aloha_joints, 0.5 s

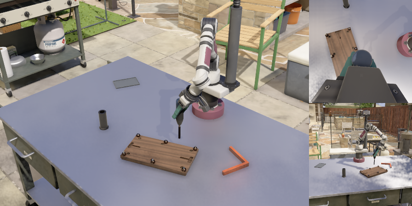R joints -34 30 94 -53 91 108, 351 113 197, 0 -51 -86, -100 1 0, 34. Camera 1370 1070 1114, -58 -63 -52, -72 69 -3
[-0.593, 0.515, 1.642, -0.917, 1.584, 1.882, 0.43]

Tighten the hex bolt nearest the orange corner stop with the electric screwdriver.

[-0.755, 0.584, 1.543, -0.890, 1.689, 1.949, 0.00]
